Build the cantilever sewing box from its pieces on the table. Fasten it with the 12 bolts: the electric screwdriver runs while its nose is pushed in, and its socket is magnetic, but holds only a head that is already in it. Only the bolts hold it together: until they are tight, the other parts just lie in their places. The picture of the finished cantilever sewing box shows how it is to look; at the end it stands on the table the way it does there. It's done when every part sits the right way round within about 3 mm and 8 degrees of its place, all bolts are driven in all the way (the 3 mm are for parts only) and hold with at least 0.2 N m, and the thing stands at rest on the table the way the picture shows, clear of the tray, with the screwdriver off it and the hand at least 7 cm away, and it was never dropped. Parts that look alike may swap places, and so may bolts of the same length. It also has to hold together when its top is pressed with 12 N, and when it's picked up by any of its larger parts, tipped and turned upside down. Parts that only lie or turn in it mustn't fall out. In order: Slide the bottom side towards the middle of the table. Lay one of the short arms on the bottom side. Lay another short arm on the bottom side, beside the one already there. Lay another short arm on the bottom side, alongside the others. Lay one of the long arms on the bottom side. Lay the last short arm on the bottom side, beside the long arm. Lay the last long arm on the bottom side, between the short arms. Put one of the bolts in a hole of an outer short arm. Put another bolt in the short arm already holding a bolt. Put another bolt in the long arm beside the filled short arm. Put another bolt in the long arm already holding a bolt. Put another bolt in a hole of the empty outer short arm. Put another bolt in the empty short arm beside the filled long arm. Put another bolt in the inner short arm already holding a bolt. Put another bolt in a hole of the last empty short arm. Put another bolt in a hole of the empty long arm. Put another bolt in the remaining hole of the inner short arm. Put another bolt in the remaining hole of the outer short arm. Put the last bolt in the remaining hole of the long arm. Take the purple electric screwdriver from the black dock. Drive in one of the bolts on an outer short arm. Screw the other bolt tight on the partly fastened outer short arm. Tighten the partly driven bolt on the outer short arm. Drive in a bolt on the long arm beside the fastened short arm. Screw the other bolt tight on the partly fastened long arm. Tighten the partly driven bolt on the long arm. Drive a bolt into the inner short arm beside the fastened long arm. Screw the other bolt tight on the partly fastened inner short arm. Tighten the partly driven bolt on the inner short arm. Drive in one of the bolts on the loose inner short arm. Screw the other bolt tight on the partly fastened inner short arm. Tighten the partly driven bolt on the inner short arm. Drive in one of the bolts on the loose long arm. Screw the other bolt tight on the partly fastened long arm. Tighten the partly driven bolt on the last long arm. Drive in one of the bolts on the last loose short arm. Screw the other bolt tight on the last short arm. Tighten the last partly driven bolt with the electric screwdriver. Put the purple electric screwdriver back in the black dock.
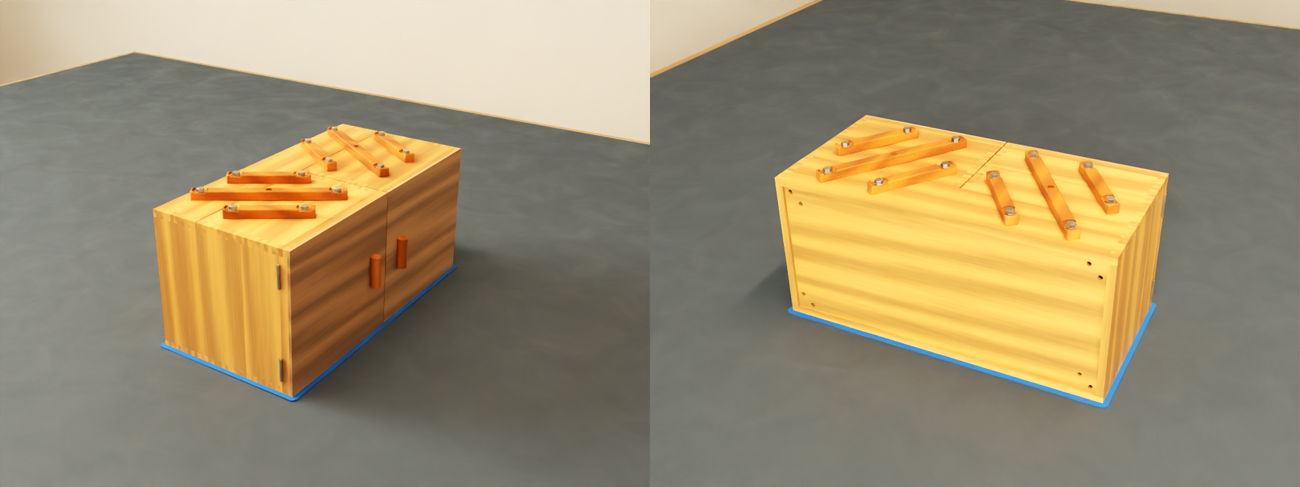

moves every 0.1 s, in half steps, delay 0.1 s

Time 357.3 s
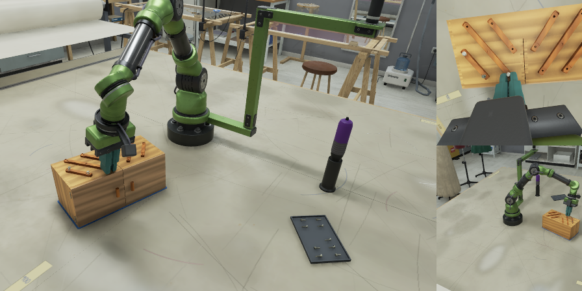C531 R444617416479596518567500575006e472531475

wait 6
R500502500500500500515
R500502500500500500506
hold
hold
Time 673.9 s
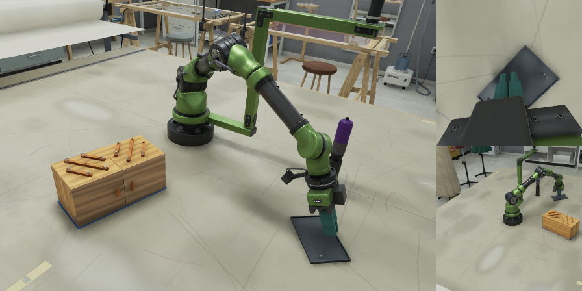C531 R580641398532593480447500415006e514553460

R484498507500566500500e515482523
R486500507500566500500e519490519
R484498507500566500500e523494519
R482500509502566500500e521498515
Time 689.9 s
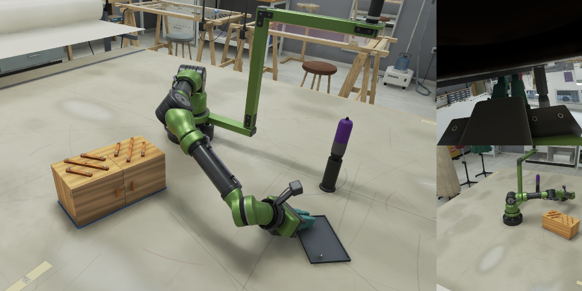C531 R570643410578545543452500588012e481588442

R500502500500500500488
hold
hold
hold
hold
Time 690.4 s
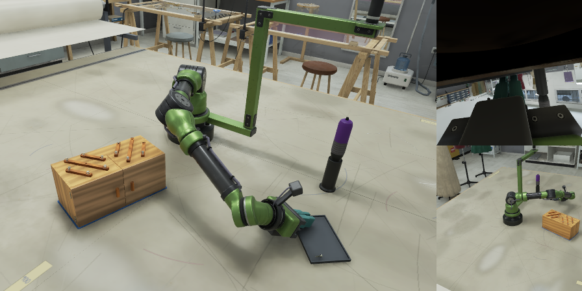C531 R570644410578545543452500588006e481588442

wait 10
R498502500
R494490500500500502500e490492501
R486474503498500506500
R468462506493504514500
R449460513487506523500
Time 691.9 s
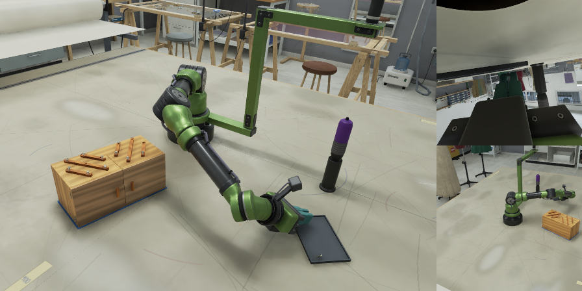C531 R568640411577548542452500588006e479585443

R435466519485508529500
R429476524486508531500e456404540
R425482526486508533500
R423484524486508533500
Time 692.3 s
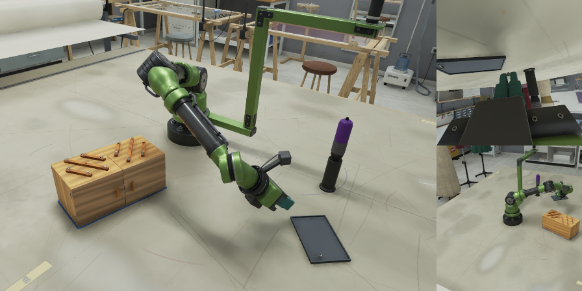C531 R554634415567567531458501591006e470565449

R423482522488508533500
R425480522488508533500
R427478524488508535500
R429478526488510535500e509428564
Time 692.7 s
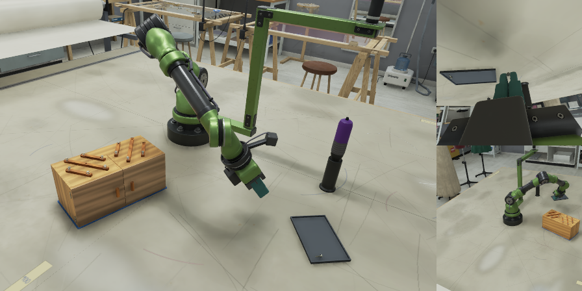C531 R538630420551584519464501593006e467546461

R429478528490510533500
R427480530492508532500
R425478530492508532500
R425476528492508532500
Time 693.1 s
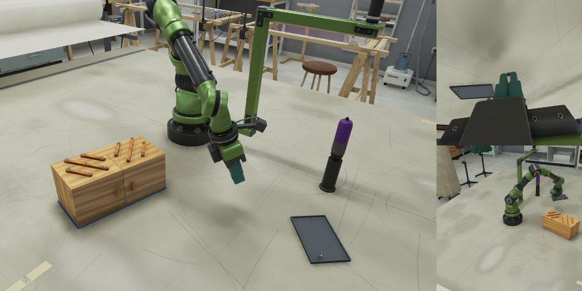C531 R522625426530595509471500596006e469532475

R427476528492508530500
R427476528494508530500
R429474530494508530500
R432470534494506530500
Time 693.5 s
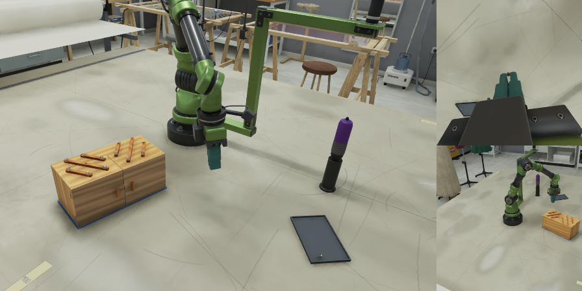C531 R506620432508600501477501597006e475522490

R430468536496506530500
R426470534495508528500
R420470532497508524500
R415468528497506522500
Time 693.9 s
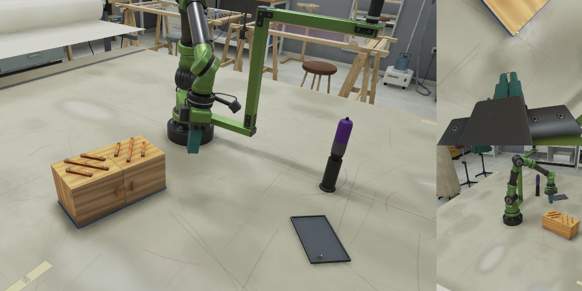C531 R491614439487599497482501598006e483517504

R415466528497504518500
R417466530499504516500
R415470528499502512500
R417478526
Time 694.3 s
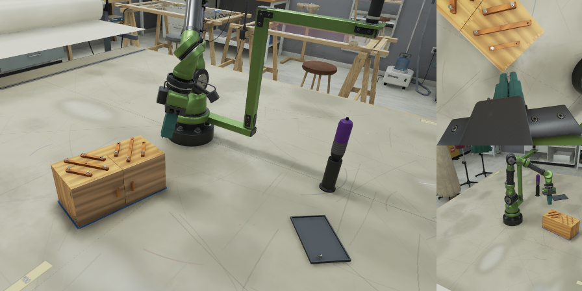C531 R473607445475597496485500599006e489516516

R439498517500500504500
R466518510
R486520505
hold
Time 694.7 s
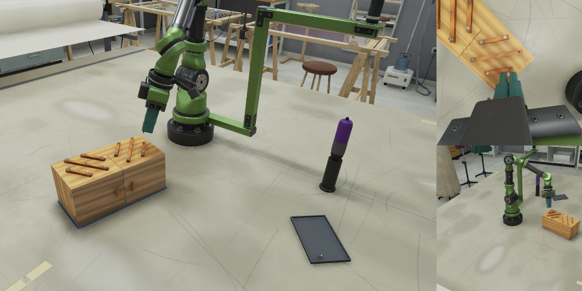C531 R462607449472596496485500599006e490516519

hold
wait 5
R500502500
R502504502500502500500
R502508502
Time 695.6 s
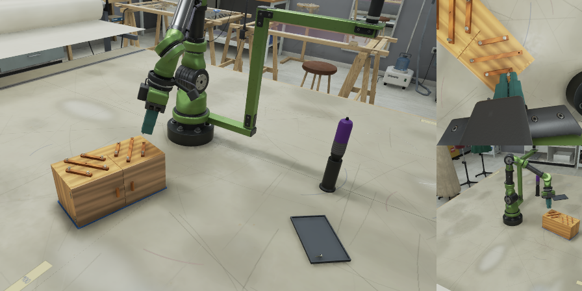C531 R462608449472596496486500599006e490516519

R502510500
R502512500
R502512500
R502510498
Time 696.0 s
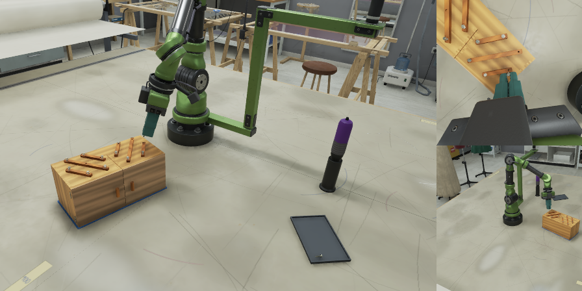C531 R462610449472596496486500599006e489516518

R500510498
R500512500
R500510502
R500508500
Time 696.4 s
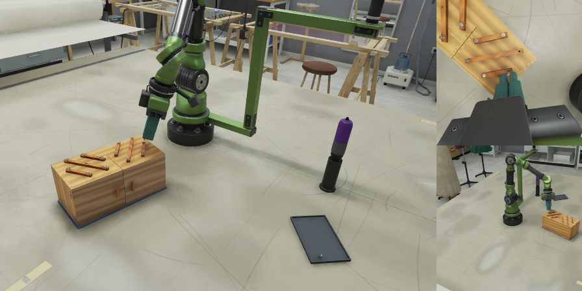C531 R462612449472596496486500599006e488516516

R500508500
R502508500
R502506500
R500504500
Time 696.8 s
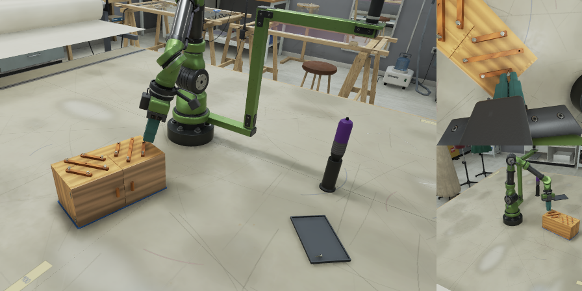C531 R462614449472596496486500599006e487516515

R500504500
hold
R500502500
R500504500
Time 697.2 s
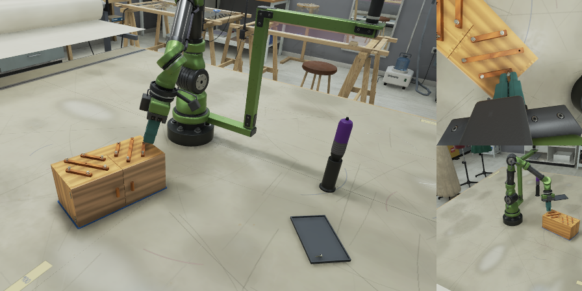C531 R462615449472596496486500599006e487516515

hold
R500502500
R500502498
R498502498
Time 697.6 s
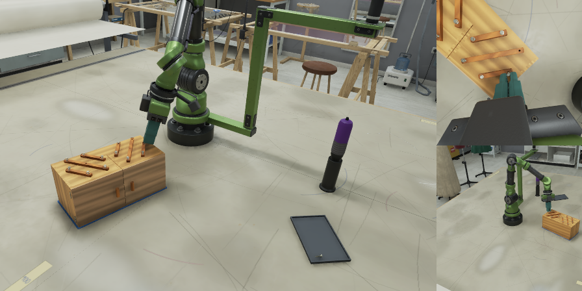C531 R462615449472596496486500599006e487516514

hold
R496502500
R496502502
hold
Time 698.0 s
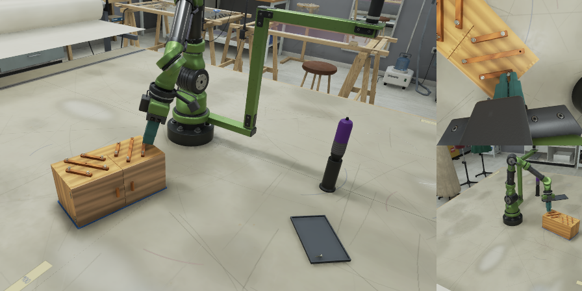C531 R462615449472596496486500599006e487516514

R500500502
R502498502
hold
R502500500
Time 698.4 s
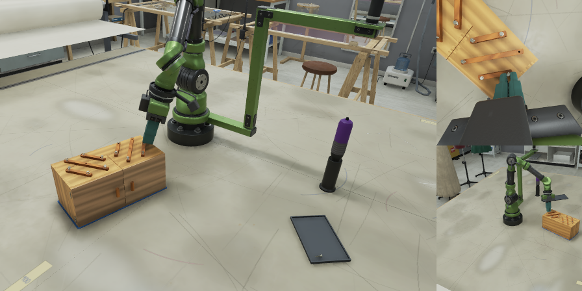C531 R462615449472596496486500599006e487516515

R502502500
R500504498
R500504498
hold
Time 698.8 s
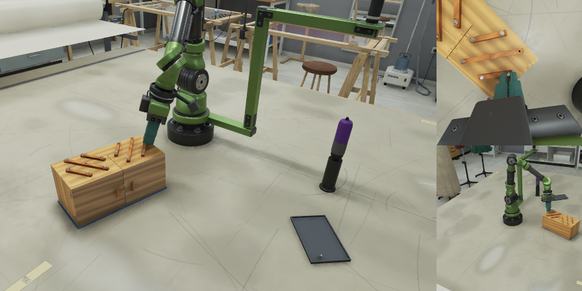C531 R462616449472596496486500599006e487516514

R500502500
hold
R500504500
hold
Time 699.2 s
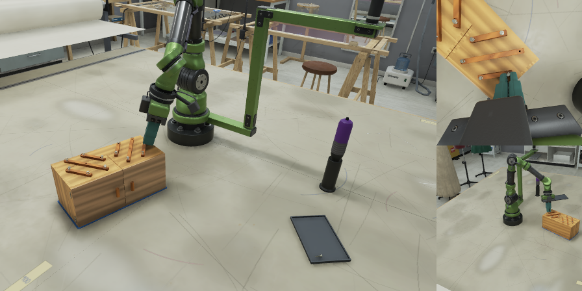C531 R462616449472596496486500599006e486516514

hold
hold
hold
hold
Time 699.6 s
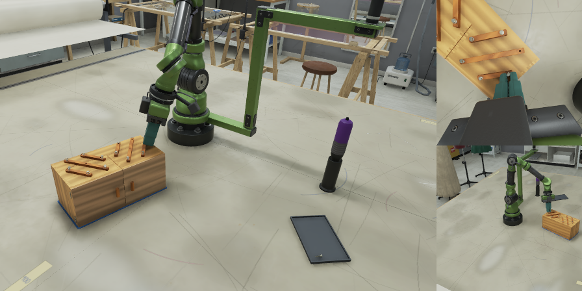C531 R462617449472596496486500599006e486516514

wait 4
R498502500500500500514
R498500500500500500506
R500500500
hold
hold
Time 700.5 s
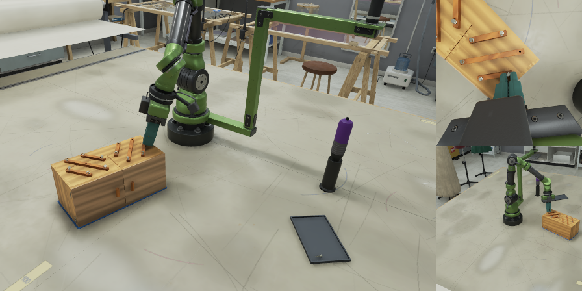C531 R462617449472596496486500599006e486516514

hold
hold
hold
hold
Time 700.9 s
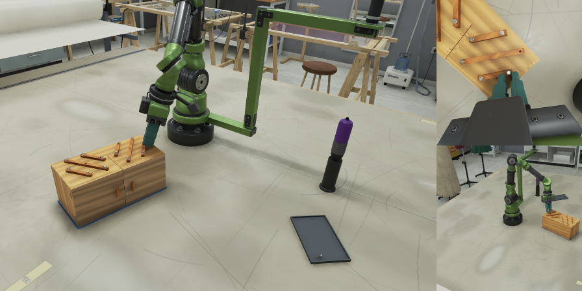C531 R462617449472596496486500599012e486516514

hold
hold
hold
hold
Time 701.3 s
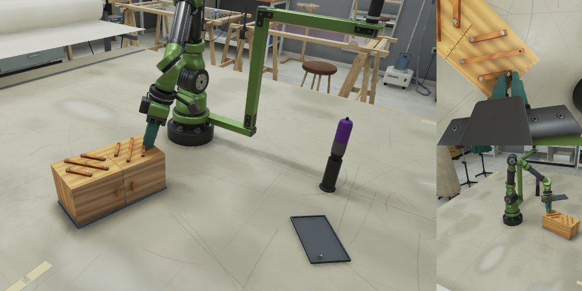C531 R462617449472596496486500599012e486516514

hold
hold
hold
hold
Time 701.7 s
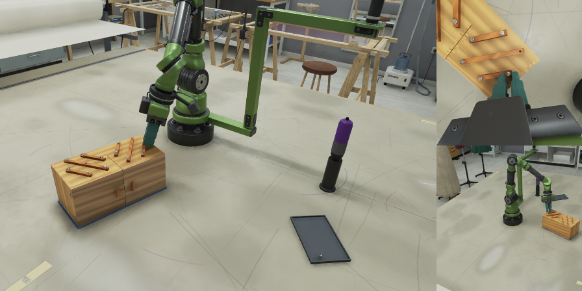C531 R462617449472596496486500599012e486516514

hold
hold
hold
hold
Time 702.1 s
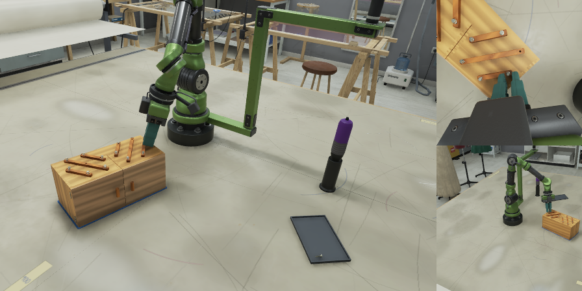C531 R462617449472596496486500599012e486516514

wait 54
R500492498
R500474498500498500500
R502456494500494500500
R511440483500484500500
R527444475500474500504
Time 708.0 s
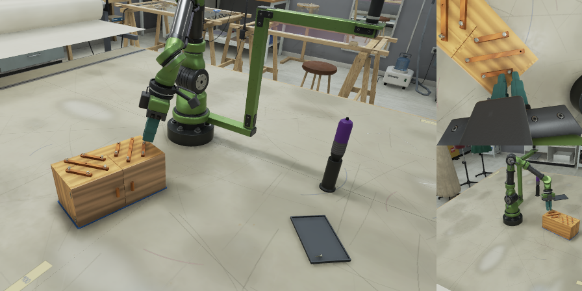C531 R462611448472596495484500599012e488516516

R544470466500462502500
R556496461500454502500
R560510459500452502500
R560516461498452500505
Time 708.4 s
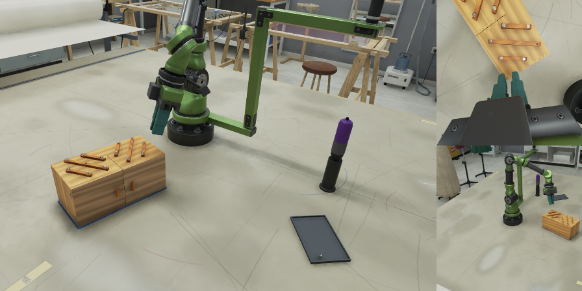C531 R471604441473596488459500591012e490516518

R560518463498452500500
R558518465498454500500
R560516465498454500500
R560516465498452500500
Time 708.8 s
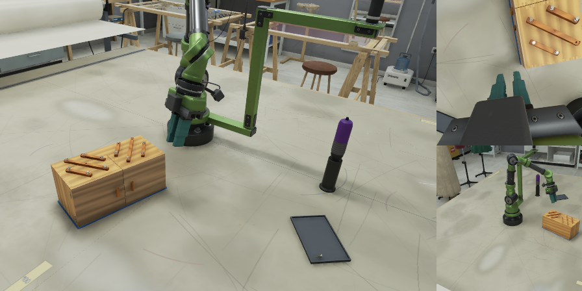C531 R483608433478595479430500572017e487516513

R560516463498452500500
R558518463498452500503
R560518461498452500500
R560516461498454500500e475512449
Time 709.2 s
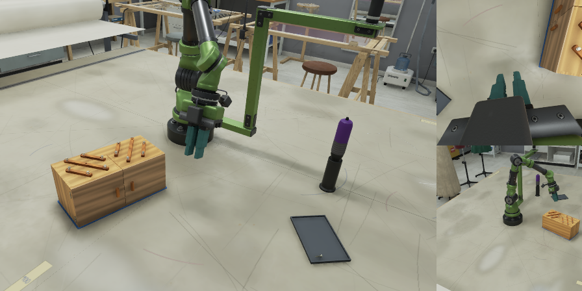C531 R496611426487595471410500543017e484517506

R560516463498454500500
R558516465498454500497
R564516467498452500500
R564516467498452500500
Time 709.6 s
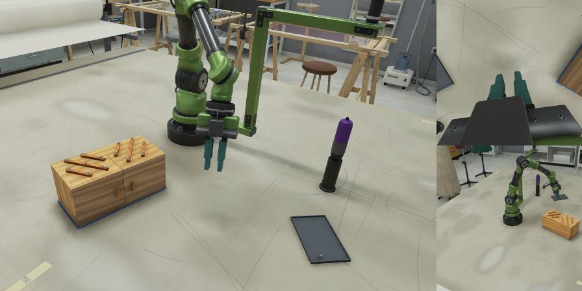C531 R509615418497595468400500510020e480520495

R562518465498452500508
R562520465498454498500
R562520467498454498500
R563520469498452500500
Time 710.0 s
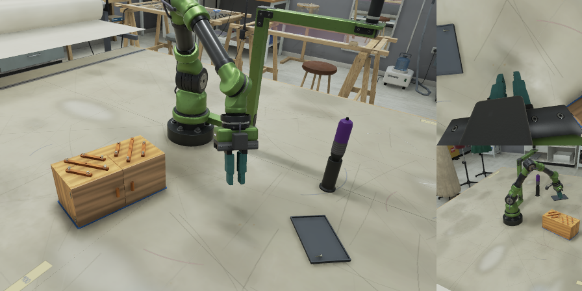C531 R523619410509594468403500475017e478526483

R561520471498452500500
R559518471500454498500
R561516469500454498500
R560516467498452498500
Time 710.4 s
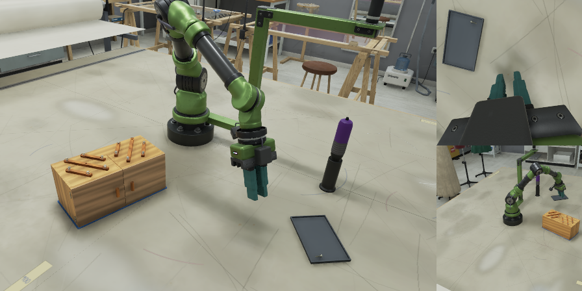C531 R536623404520594472418500443018e477534470

R560516467498452498505
R558518467498452498503
R556518467498454498500
R556518467498454498500
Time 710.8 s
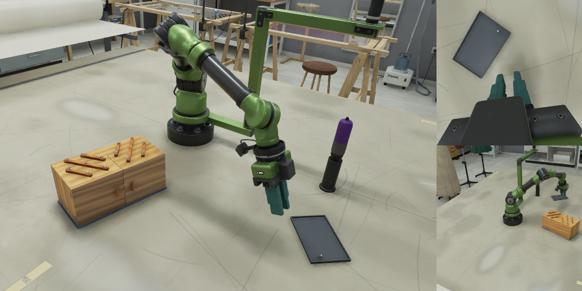C531 R549627397529594480443500418018e479546458

R557516469498452498500
R557516469498452498500
R557518469500452498500
R557524469500454498500
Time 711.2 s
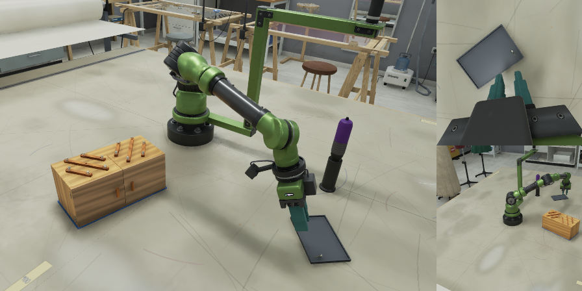C531 R561630390535593491474500403021e487560449

R553534471498458498500
R541540478498468498505
R523542487498480498500
R512534491
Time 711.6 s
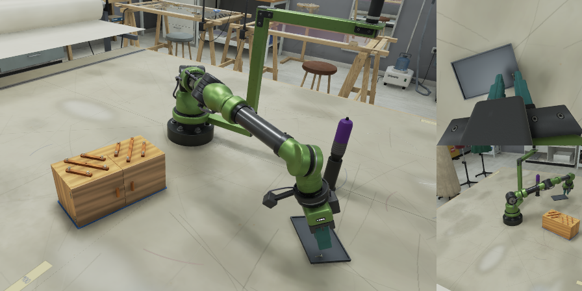C531 R572638384538593503506501400021e507580446

R504518496498498500500
R500504498500500500497
R500500498500500500500
hold
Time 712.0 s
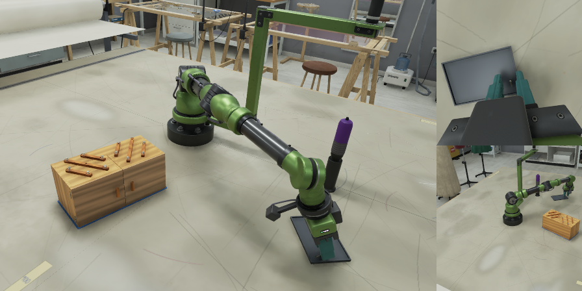C531 R573642384538593503508500400026e508582446

R500500500
hold
hold
hold
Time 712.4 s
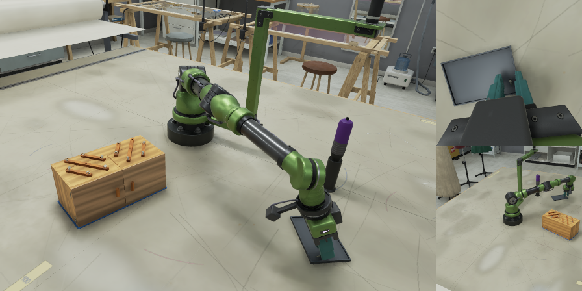C531 R573642383538593503508500400023e508582446

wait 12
R500500500500500500496
R498502500500498500500
R496502498500496500500
R496504498
R498504500500498500496
